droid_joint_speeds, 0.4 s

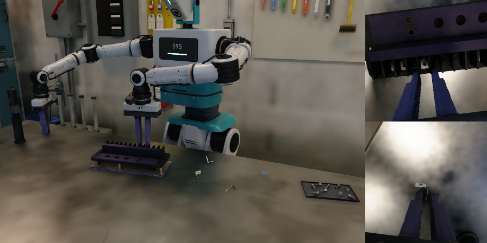R joints 76 66 -92 68 -90 74 -125, 480 -524 14, 0 0 -100, 79 61 0, 13. L joints 83 21 -95 96 -97 84 98, 435 51 60, -1 0 -100, 38 -93 0, 20. Torso joints 327. Base. Camera 1260 807 495, -78 -55 -29, -57 82 0

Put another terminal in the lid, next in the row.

[-0.01, 0.00, 0.00, 0.00, 0.00, -0.01, -0.01, 0.90, 0.00, 0.00, 0.00, 0.00, 0.00, 0.00, 0.00, 0.85, 0.000, 0.000, 0.000, 0.000]
